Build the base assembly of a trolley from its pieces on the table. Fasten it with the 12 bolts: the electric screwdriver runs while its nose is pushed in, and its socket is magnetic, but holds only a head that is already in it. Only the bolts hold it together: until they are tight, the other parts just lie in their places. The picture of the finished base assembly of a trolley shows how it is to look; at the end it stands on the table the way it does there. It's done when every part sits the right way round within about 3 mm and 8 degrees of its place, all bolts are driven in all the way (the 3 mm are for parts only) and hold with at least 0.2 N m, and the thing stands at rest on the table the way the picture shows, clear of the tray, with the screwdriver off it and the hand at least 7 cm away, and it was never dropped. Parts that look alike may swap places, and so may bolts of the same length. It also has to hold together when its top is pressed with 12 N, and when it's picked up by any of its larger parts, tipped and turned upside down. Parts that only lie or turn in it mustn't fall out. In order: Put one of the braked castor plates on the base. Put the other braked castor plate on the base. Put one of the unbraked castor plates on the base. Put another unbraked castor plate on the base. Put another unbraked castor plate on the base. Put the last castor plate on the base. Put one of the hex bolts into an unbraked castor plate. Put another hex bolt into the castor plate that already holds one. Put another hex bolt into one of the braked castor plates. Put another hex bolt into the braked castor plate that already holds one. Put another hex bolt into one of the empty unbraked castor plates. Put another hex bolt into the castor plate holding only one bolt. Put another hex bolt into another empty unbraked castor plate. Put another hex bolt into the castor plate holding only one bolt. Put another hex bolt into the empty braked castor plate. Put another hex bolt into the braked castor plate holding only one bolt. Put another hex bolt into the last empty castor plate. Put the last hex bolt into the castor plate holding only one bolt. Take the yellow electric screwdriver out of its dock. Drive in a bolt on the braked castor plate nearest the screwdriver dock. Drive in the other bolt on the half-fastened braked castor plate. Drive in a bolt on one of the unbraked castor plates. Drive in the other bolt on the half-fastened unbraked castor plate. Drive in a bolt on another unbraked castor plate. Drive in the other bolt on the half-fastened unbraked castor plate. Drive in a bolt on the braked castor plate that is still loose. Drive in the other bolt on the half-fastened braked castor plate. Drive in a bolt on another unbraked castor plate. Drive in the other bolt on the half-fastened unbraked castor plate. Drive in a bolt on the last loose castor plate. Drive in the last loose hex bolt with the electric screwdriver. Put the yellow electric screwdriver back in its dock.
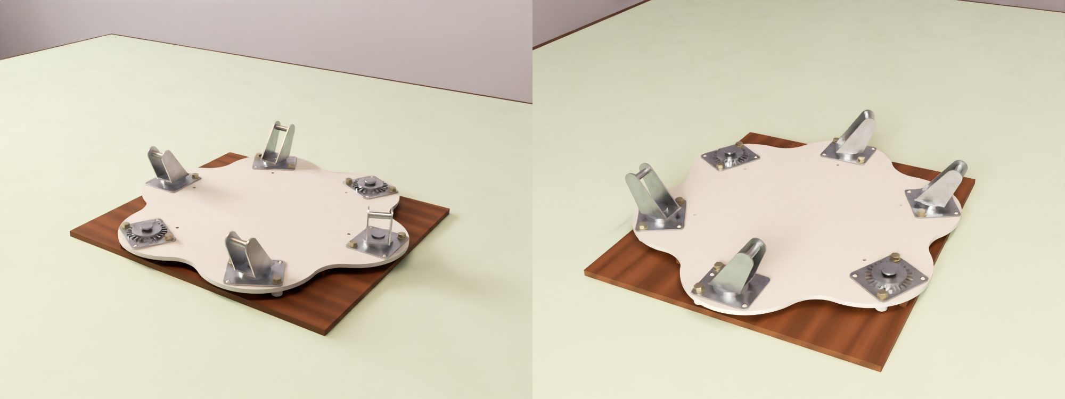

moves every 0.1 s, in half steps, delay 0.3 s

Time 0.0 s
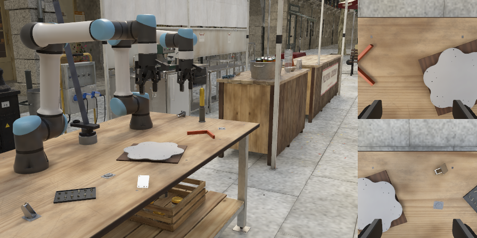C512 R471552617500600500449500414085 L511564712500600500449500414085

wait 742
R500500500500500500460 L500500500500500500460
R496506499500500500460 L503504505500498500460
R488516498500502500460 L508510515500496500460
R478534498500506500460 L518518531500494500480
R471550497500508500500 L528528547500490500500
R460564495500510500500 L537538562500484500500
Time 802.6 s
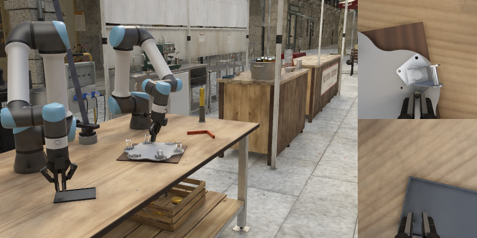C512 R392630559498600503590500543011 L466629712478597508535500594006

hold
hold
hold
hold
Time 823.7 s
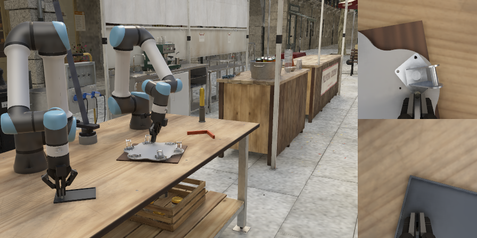C512 R392635558496600507589500546003 L467630712479597508535500594006

hold
hold
hold
hold
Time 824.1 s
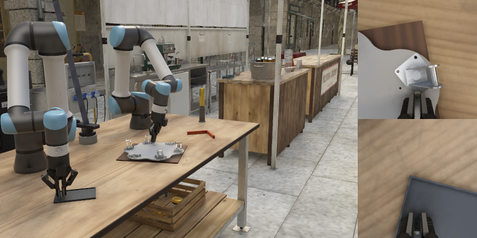C512 R392635558496600508589500546008 L467630712479597508535500594006

R500500500500500500492
hold
hold
hold
hold
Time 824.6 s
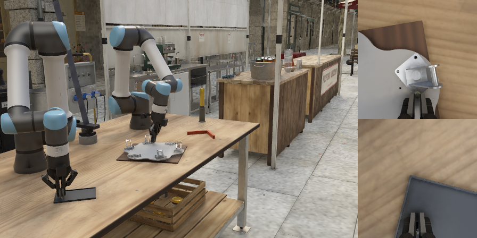C512 R392635558496600507589500546003 L467630712479597508535500594006

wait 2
R500496500
R498490499
R497482500
R499478502
R500480500
R500484500
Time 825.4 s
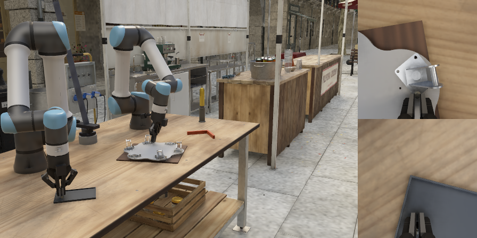C512 R392634558496600507589500546003 L467630712479597508535500594006

R500492500
hold
R500500500
hold
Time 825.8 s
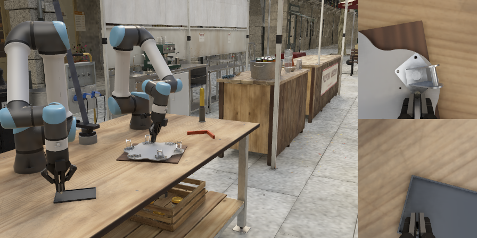C512 R392630558496600507589500546003 L467630712479597508535500594006

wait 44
R502496504501496498500
R505490509505492497500 L500502500
R512484520510482491500 L500504500
R520482535516470484500 L500504500
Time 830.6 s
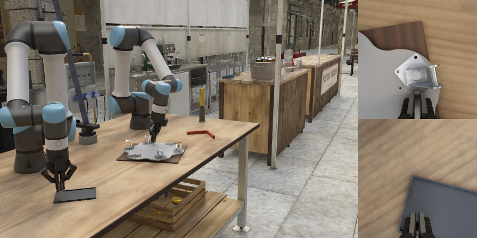C512 R392629559496600508589500546003 L467630712479597508535500594006

R532488552521456478500 L500504500
R540492565526444472500
R543494570527440465500 L500502500498502499500
R542496571526442459500 L500502500500502497515
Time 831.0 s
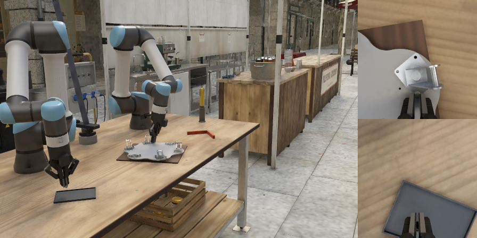C512 R395626564502599516578488561003 L467630712479597508535500594006

R542496571524442455500 L500502500501500498505
R540494570524444452500
R540492570521446450500
R541492573516448446500 L500498500
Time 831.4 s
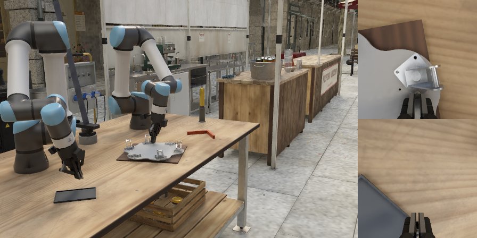C512 R405625580516591537538460583003 L466631712479598508536500593014

R541496576515452442500 L501492498
R541498576513456441500 L504484498
R541496576513458438500 L508472496
R544492576510462435500 L509458492500498500500
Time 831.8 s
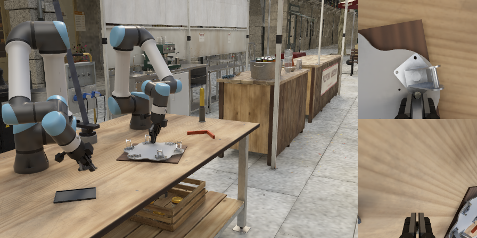C512 R414623595529577557484445582003 L466631712479597509536499593011

R542492571507466433500 L505452481500490500500
R538492570505470431500 L498452467500482497500
R533494564506476437500 L487462447501470496500
R529496556505480444500 L473472426502456494500
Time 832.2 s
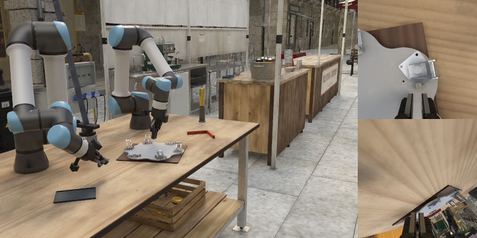C512 R424622612540556573437460566003 L468623710479598508534500594011

R522498539503488459500 L465482417502448494500
R515500526502494473500 L462486411499444494500
R507500511502496486500 L460484407498442496500
L460482401498440496500
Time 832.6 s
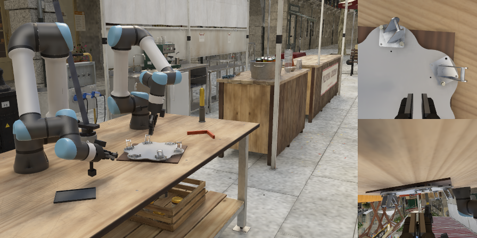C512 R431621624547535581415492552003 L464616697482598504508498600011

R500500500 L463482401497440497500
L464486402496440499500
L463490404494442501500
L462490406494442501500
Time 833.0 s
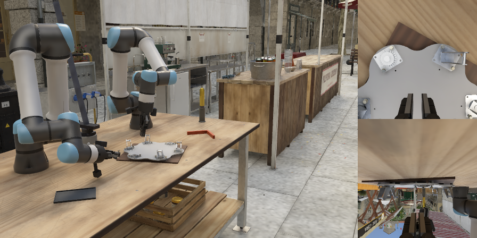C512 R433621627548530583413500550003 L455612677486599496464498593011

L461486403494442501500
L461484403493442502500
L463490407492444504500
L465496411492448504500
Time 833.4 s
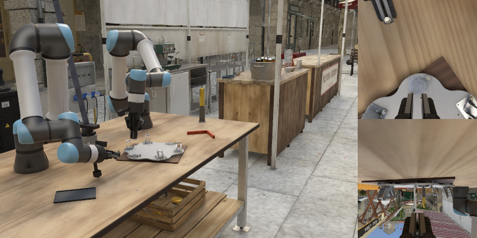C512 R433621627548530583413500550003 L446609656490599488427501568011

L471504429493458505500
L480512455495470503500
L489518475496482502500
R500500500 L495518491
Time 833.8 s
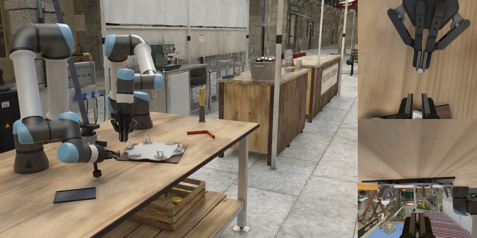C512 R433621627548530583413500550003 L438607636494598481406501534011

L500510497
hold
hold
hold
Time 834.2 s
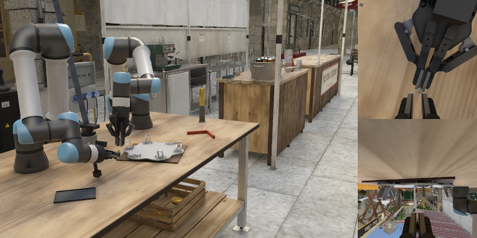C512 R433621627548530583413500550003 L436610631495598479403500523011

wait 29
L500502500
L497506500
L496510502
L497514503
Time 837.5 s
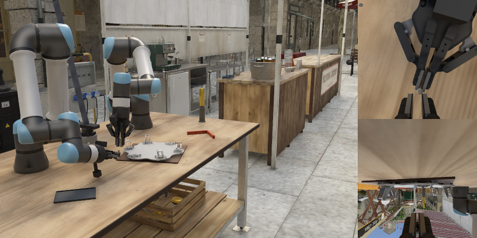C512 R433621627548530583413500550003 L436610631495598479403500523011

L499516502
L499514502
L500510500
L500506500
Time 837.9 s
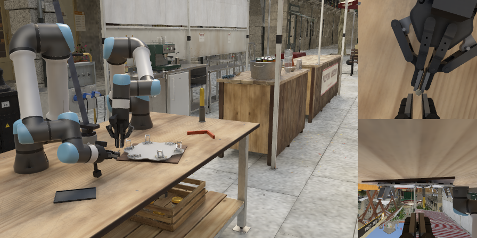C512 R433621627548530583413500550003 L435612632495598479403500523011

L500504500
hold
hold
hold
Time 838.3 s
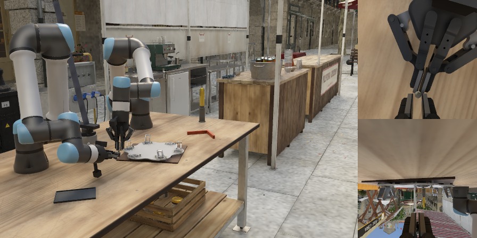C512 R433621627548530583413500550003 L435615632495598479403500523011

hold
hold
hold
hold
L500502500
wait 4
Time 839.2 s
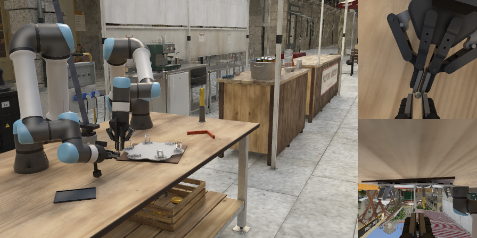C512 R433621627548530583413500550003 L435615632495598479403500523011

hold
hold
hold
L498500499500500500489
hold
L500500500
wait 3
